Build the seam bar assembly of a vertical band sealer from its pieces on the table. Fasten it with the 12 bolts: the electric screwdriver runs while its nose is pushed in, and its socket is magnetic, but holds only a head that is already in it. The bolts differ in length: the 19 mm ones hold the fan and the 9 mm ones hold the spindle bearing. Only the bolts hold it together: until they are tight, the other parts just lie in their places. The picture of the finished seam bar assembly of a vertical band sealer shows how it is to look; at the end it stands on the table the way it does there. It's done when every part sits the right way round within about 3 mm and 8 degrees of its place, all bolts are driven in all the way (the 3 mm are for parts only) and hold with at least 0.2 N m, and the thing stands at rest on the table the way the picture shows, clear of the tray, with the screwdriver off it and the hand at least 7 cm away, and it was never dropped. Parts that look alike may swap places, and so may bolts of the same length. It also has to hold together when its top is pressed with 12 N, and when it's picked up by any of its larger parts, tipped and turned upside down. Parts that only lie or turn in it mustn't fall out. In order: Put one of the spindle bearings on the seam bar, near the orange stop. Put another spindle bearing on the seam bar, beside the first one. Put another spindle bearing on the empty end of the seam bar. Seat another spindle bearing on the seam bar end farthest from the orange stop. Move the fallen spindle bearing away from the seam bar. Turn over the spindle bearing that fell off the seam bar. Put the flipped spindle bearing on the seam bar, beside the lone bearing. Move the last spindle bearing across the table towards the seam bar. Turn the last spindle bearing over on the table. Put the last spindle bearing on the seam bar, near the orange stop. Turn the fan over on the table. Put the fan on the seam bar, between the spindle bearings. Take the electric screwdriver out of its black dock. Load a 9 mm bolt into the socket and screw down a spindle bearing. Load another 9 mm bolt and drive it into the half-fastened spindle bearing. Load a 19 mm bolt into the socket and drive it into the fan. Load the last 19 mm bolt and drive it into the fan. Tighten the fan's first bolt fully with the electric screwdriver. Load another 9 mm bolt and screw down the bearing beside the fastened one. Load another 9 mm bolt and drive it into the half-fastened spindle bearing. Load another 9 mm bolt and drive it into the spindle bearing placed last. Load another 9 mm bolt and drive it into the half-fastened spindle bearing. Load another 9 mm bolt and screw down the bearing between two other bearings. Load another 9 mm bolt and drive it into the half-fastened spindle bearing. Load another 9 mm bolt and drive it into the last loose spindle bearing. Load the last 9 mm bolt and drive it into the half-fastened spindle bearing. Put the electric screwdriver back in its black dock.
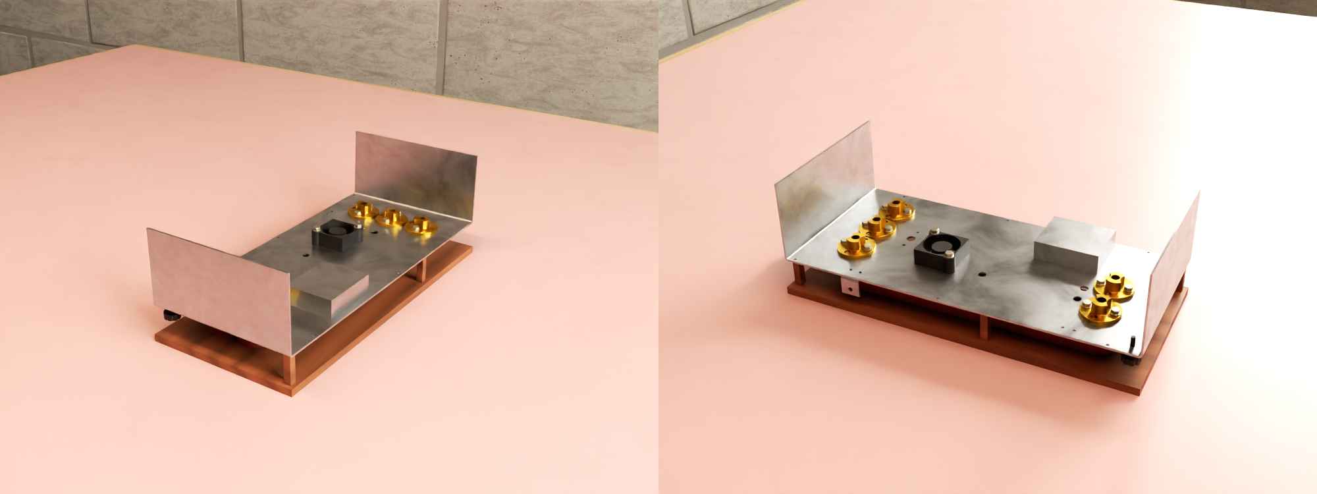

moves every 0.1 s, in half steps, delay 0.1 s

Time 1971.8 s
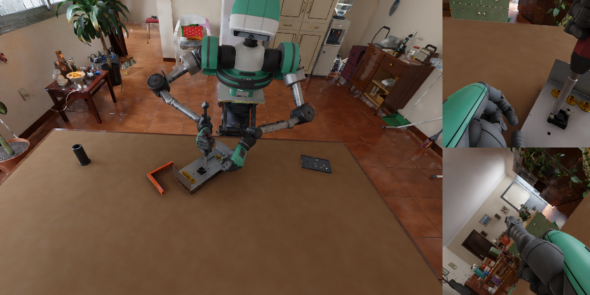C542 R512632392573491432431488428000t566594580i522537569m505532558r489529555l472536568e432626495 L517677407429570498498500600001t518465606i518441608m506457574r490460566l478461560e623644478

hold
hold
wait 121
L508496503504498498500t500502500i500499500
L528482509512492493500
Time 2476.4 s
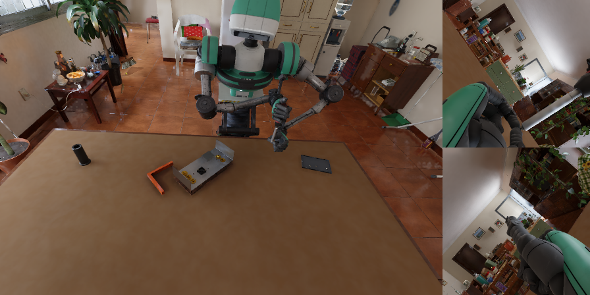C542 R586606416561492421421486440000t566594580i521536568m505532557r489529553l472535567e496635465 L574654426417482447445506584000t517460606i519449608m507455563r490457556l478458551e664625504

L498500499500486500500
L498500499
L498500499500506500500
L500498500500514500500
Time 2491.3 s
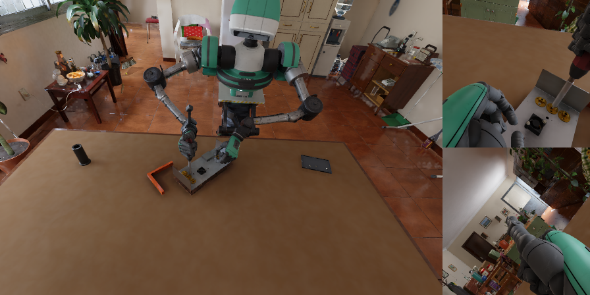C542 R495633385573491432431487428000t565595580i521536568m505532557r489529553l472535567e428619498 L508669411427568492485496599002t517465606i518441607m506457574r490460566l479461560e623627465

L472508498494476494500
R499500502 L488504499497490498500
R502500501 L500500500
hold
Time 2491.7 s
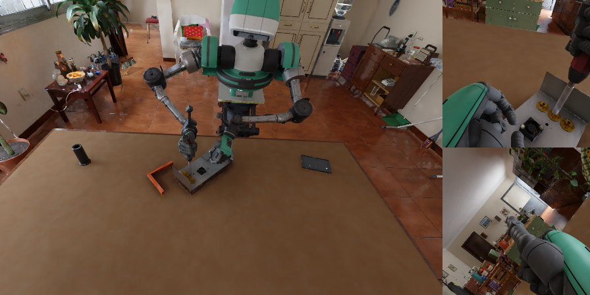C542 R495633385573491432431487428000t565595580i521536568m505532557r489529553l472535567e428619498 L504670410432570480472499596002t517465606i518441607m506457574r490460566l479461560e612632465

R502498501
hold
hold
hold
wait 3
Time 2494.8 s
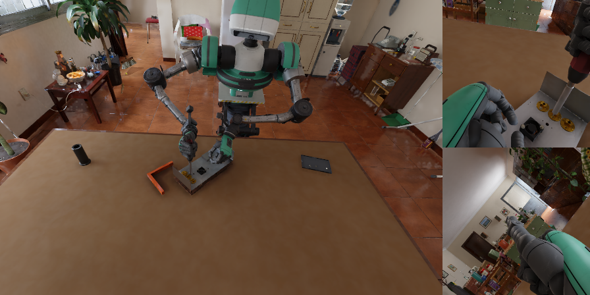C542 R495633386573491432431487428000t565595580i521536568m505532557r489529553l472535567e428619498 L504670410432570480472499596002t517465606i518441607m506457574r490460566l479461560e612632465

hold
hold
hold
hold
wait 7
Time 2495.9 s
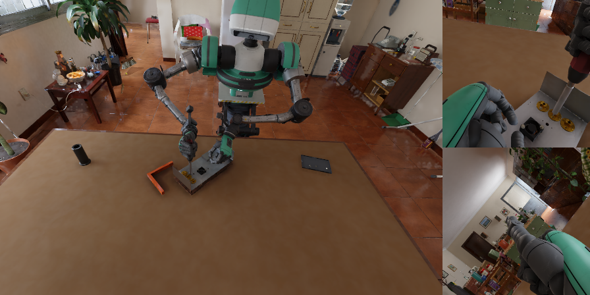C542 R495633386573491432431487428000t565595580i521536568m505532557r489529553l472535567e428619498 L504670410432570480472499596002t517465606i518441607m506457574r490460566l479461560e612632465

hold
hold
hold
hold
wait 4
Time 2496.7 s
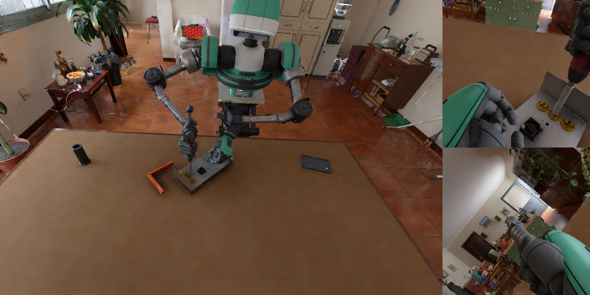C542 R495633386573491432431487428000t565595580i521536568m505532557r489529553l472535567e428619498 L504670410432570480472499596002t517465606i518441607m506457574r490460566l479461560e612632465

hold
hold
hold
hold
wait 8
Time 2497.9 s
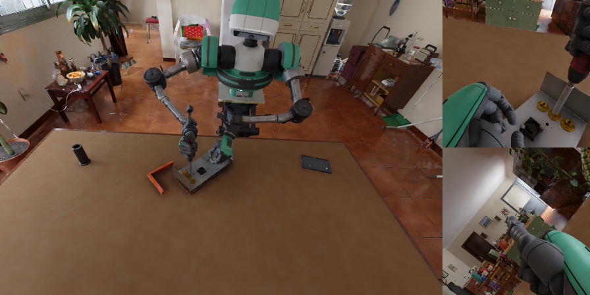C542 R495633386573491432431487428000t565595580i521536568m505532557r489529553l472535567e428619498 L504670410432570480472499596002t517465606i518441607m506457574r490460566l479461560e612632465

hold
hold
hold
hold
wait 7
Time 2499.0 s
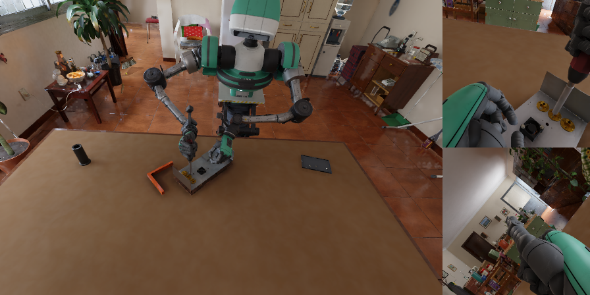C542 R495633386573491432431487428000t565595580i521536568m505532557r489529553l472535567e428619498 L504670410432570480472499596002t517465606i518441607m506457574r490460566l479461560e612632465

hold
hold
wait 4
R500500500
R498502499
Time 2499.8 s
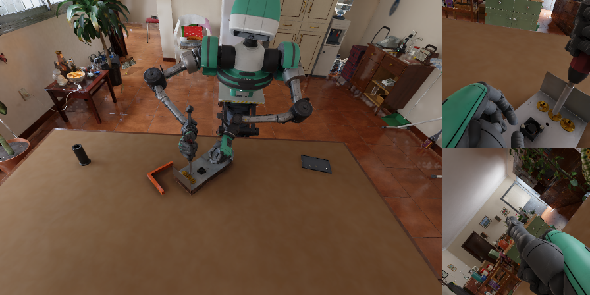C542 R495633386573491432431487428000t565595580i521536568m505532557r489529553l472535567e428619498 L504670410432570480472499596002t517465606i518441607m506457574r490460566l479461560e612632465

R497506501
R499506502
R500504500
R500502500
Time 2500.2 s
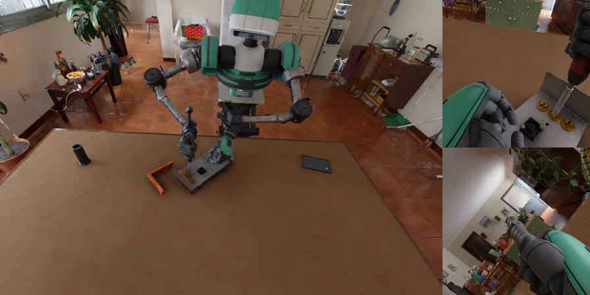C542 R495635385573491432431487428000t565595580i521536568m505532557r489529553l472535567e428620498 L504670410432570480472499596002t517465606i518441607m506457574r490460566l479461560e612632465

R502502501
R501502503
R500502500
R500502500
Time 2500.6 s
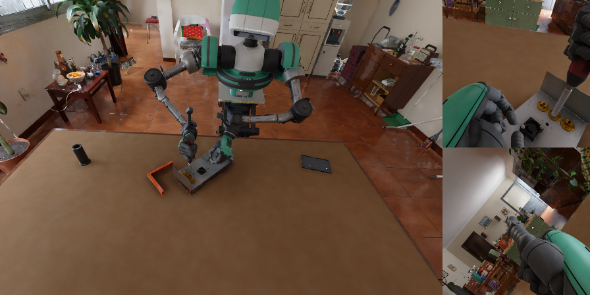C542 R495635385573491432431487428000t565595580i521536568m505532557r489529553l472535567e428620498 L504670410432570480472499596002t517465606i518441607m506457574r490460566l479461560e612632465

R500502500
hold
hold
hold
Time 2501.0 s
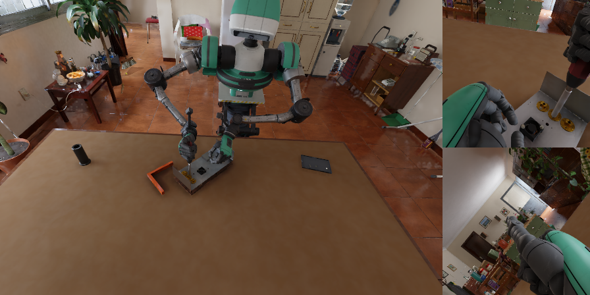C542 R495636385573491432431487428000t565595580i521536568m505532557r489529553l472535567e428620497 L504670410432570480472499596002t517465606i518441607m506457574r490460566l479461560e612632465

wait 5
R499502502
R501504503
R502508501
R504508498
R504508498
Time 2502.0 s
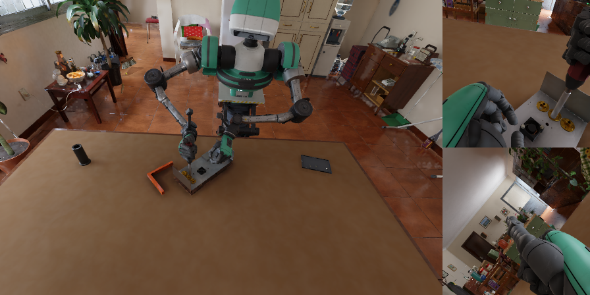C542 R495637385573491432431487428000t565595580i521536568m505532557r489529553l472535567e429621497 L504670410432570480472499596002t517465606i518441607m506457574r490460566l479461560e612632465

R504512498
R503514499
R503514499
R501512498
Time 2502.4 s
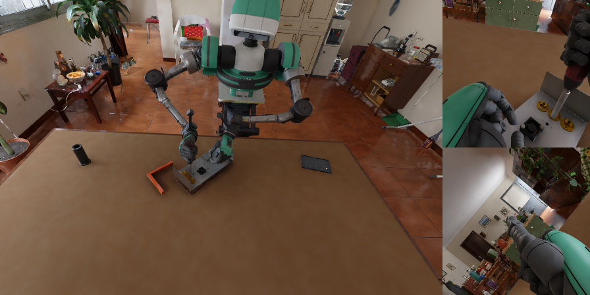C542 R496638385573492432431487428000t565595580i521536568m505532557r489529553l472535567e429621497 L504670411432570480472500596002t517465606i518441607m506457574r490460566l479461560e612632465

hold
R500510500
hold
hold
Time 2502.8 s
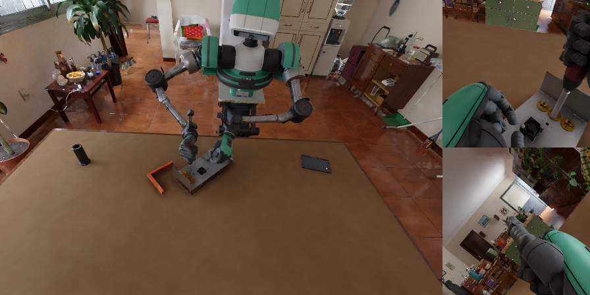C542 R496638385573493432432487428000t565595580i521536568m505532557r489529553l472535567e429621497 L504670411432570480472500596002t517465606i518441607m506457574r490460566l479461560e612632465

R500510500
hold
R500512500
hold
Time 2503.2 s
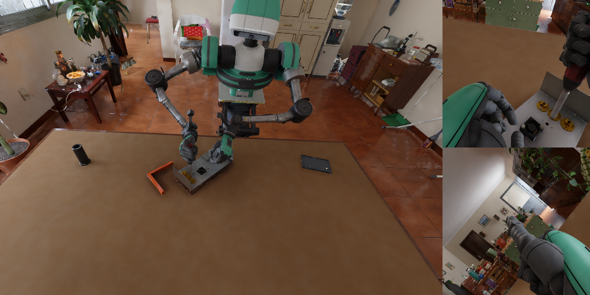C542 R496638385573493432432487428000t565595580i521536568m505532557r489529553l472535567e429621497 L504670411432570480472500596002t517465606i518441607m506457574r490460566l479461560e612632465

hold
hold
hold
hold
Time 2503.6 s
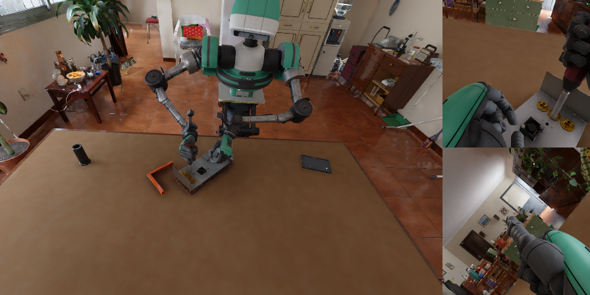C542 R496638385573493432432487428000t565595580i521536568m505532557r489529553l472535567e429621497 L504670411432570480472500596002t517465606i518441607m506457574r490460566l479461560e612632465

hold
R500512500
hold
hold
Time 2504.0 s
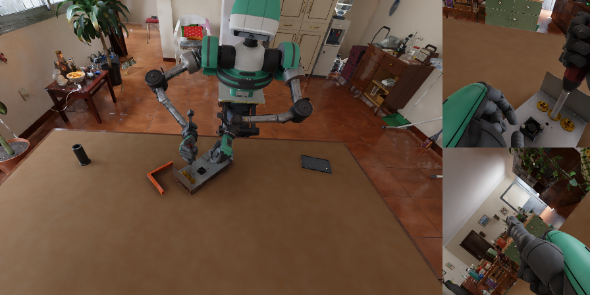C542 R496639385573493432432486428000t565595580i521536568m505532557r489529553l472535567e429622497 L504670411432570480472500596002t517465606i518441607m506457574r490460566l479461560e612632465

hold
R498510499
hold
hold
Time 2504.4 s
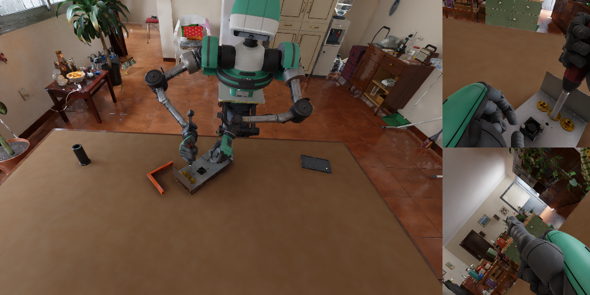C542 R496639385573493432432487428000t565595580i521536568m505532557r489529553l472535567e429622497 L504670411432570480472500596002t517465606i518441607m506457574r490460566l479461560e612632465

hold
R500510500
hold
hold
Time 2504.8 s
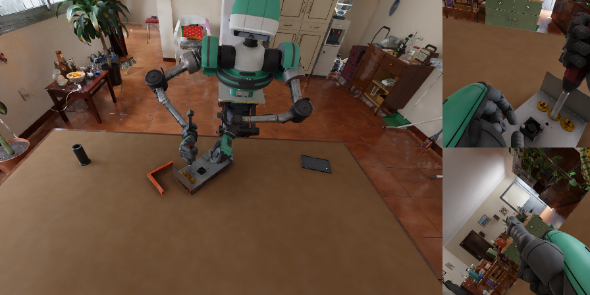C542 R496639385573493432432487428000t565595580i521536568m505532557r489529553l472535567e429622497 L504670411432570480472500596002t517465606i518441607m506457574r490460566l479461560e612632465

hold
R500510500
hold
hold
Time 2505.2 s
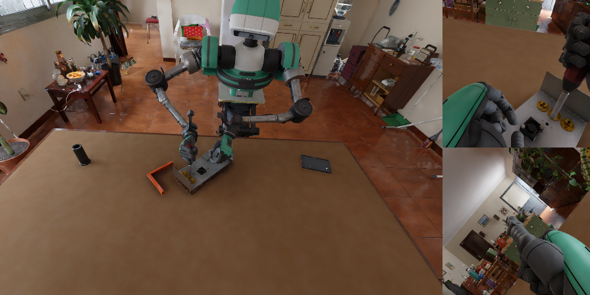C542 R496639385573493432432487428000t565595580i521536568m505532557r489529553l472535567e429622497 L504670411432570480472500596002t517465606i518441607m506457574r490460566l479461560e612632465

R500510500
hold
hold
hold
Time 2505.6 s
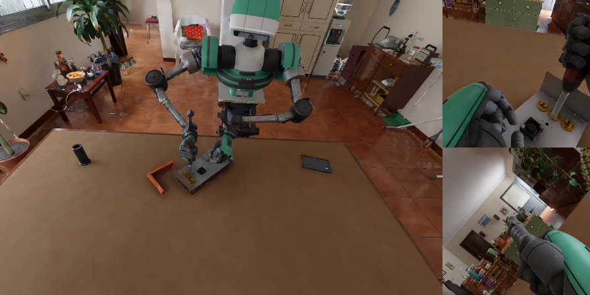C542 R496639385573493432432487428000t565595580i521536568m505532557r489529553l472535567e429622497 L504670411432570480472500596002t517465606i518441607m506457574r490460566l479461560e612632465

hold
hold
Rr499502497
hold
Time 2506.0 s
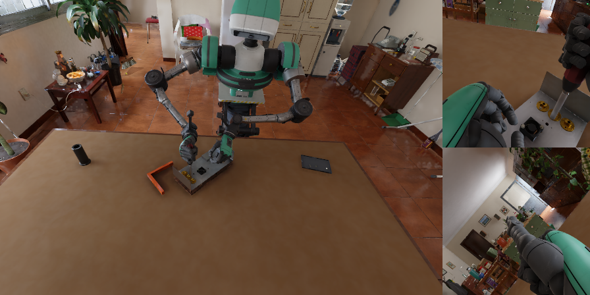C542 R496639385573493432432487428000t565595580i521536568m506531557r489529553l472535567e429622497 L504670411432570480472500596002t517465606i518441607m506457574r490460566l479461560e612632465

hold
hold
hold
hold
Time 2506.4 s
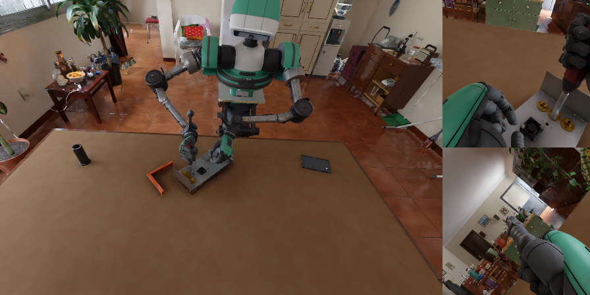C542 R496639385573493432432487428000t565595580i521536568m506532557r489529553l472535567e429622497 L504670411432570480472500596002t517465606i518441607m506457574r490460566l479461560e612632465

hold
R500504500
R497498501
R496492502
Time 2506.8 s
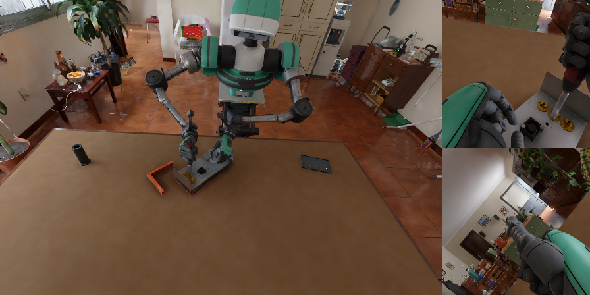C542 R496638385573493432432487428000t565595580i521536568m506532557r489529553l472535567e429622497 L504670411432570480472500596002t517465606i518441607m506457574r490460566l479461560e612632465

R498488503l500501496
R498482503498500499500
R501472503
R501476503
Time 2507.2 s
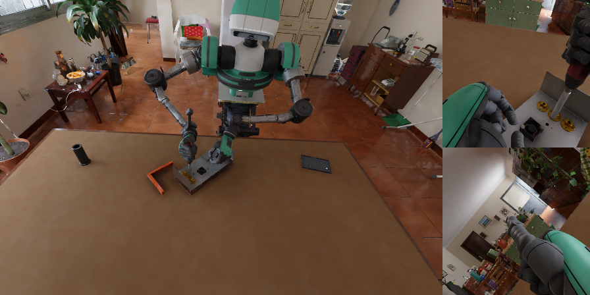C542 R495636385573491432431487428000t565595580i521536568m505532557r489529553l473535567e429621497 L504670410432570480472499596002t517465606i518441607m506457574r490460566l479461560e612632465

hold
hold
R500498500
hold
